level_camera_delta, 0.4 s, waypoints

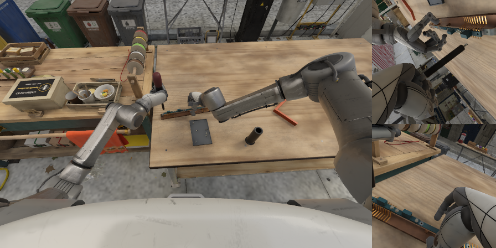R 22 652 498, -25 97 -5, -20 0 98, 21, tips 16 25 122, 17 77 123, 6 47 81, -11 43 72. L -137 516 537, -16 8 98, -98 -11 -15, 0, tips 23 -68 113, 22 -45 68, 5 -43 69, -11 -40 63. Base. Head 0 58. Camera 683, 0 85 53, 100 0 0

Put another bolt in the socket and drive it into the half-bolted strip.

R500505500500499500500t500500500i500499500m500500500r500501500 L500500500500500500500t501497498i500500499m501496498r501499498 B500500500
